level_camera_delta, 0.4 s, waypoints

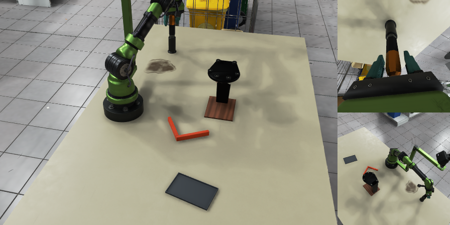R 8 730 1731, -13 93 34, -93 0 -36, 55. Camera 898, 0 61 79, 100 1 0

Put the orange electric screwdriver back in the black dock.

R499437502500500500500
